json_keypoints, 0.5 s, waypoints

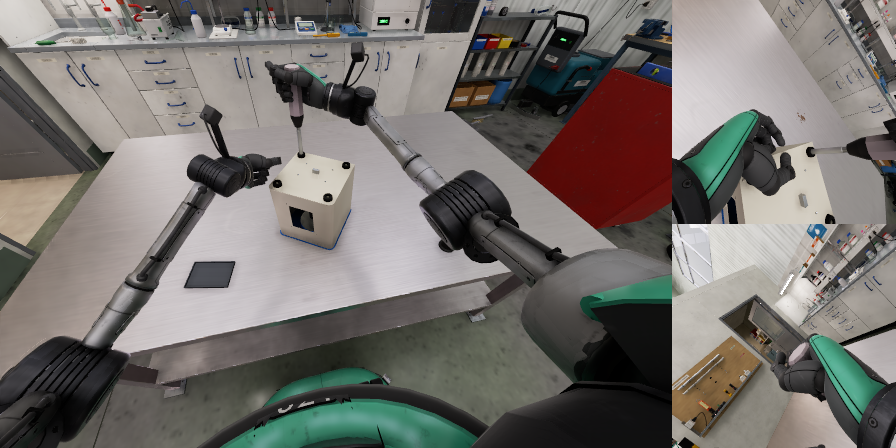R 686 10 395, -17 98 5, 97 16 18, 0, tips 36 65 102, 20 36 70, 5 35 70, -9 29 68, -21 28 67. L 631 19 226, 49 -80 -34, -66 -60 46, 4, tips 18 -33 106, 18 -60 108, 6 -44 74, -10 -41 65, -22 -39 60. Base. Camera 113 -17 574, 62 -15 -77, -22 -98 2
{"right": {"points": [707.1, -108.1, 388.7, 676.7, 8.3, 393.0, 696.1, 11.5, 396.6], "thumb": [36.2, 65.1, 102.2], "index": [19.8, 36.5, 70.0], "middle": [5.2, 34.7, 70.2], "ring": [-9.0, 29.5, 67.6], "little": [-20.7, 28.1, 66.7]}, "left": {"points": [571.9, 115.6, 266.7, 623.4, 12.2, 231.9, 639.1, 26.5, 220.9], "thumb": [17.9, -33.1, 106.1], "index": [18.2, -60.5, 107.9], "middle": [6.4, -43.6, 74.0], "ring": [-9.8, -40.7, 65.4], "little": [-21.5, -39.0, 60.0]}, "base": [0.0, 0.0, 0.000]}

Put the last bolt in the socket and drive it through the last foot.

{"right": {"points": [708.1, -108.4, 381.9, 677.7, 8.0, 386.1, 697.1, 11.3, 389.6], "thumb": [33.9, 71.2, 97.9], "index": [20.7, 42.5, 53.0], "middle": [4.6, 42.7, 56.2], "ring": [-10.7, 39.5, 50.6], "little": [-21.8, 41.0, 47.6]}, "left": {"points": [572.8, 115.3, 266.2, 624.1, 11.8, 231.4, 640.1, 26.4, 220.2], "thumb": [17.9, -33.0, 106.1], "index": [18.0, -60.1, 108.0], "middle": [6.3, -43.6, 73.5], "ring": [-9.8, -40.7, 65.5], "little": [-21.3, -39.0, 60.0]}, "base": [0.1, 0.0, 0.000]}
